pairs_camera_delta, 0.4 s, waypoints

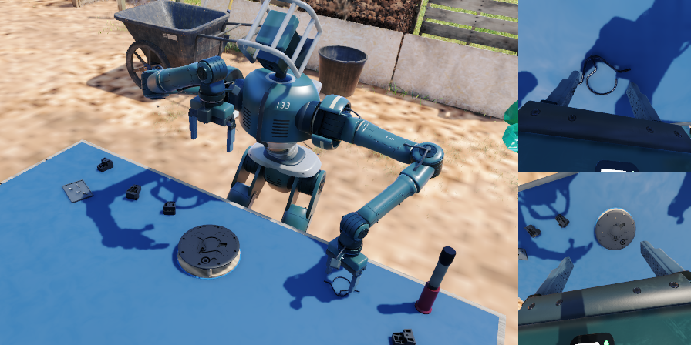R -134 -89 1172, -7 82 57, 87 33 -36, 110. L 242 315 1235, -7 82 57, -65 -47 60, 78. Base. Camera 980, 7 -82 -57

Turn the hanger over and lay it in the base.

R: position x=+0 y=+1 z=+1 | L: position x=+3 y=+7 z=+4 rotation rx=-0.1 ry=+0.3 rz=+0.3 | base forward=+0 left=+0 turn_left=+0.0
